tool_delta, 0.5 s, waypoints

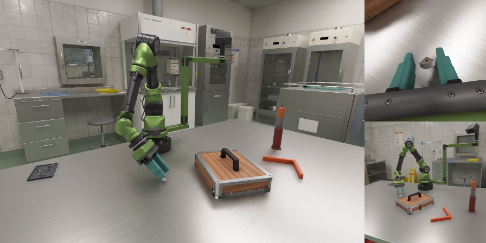R -65 352 636, 63 76 -13, -18 -2 -98, 38. Camera 386, 0 25 97, 100 -1 0

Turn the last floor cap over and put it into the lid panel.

R503501498501428496500
